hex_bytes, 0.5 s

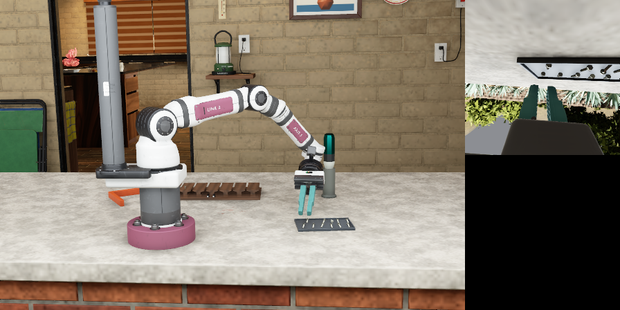R 184 447 1588, -20 50 -84, 97 0 -23, 11. Camera 487, 0 18 98, 100 2 0

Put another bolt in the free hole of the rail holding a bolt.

8107F982A7E67F97E9DD5
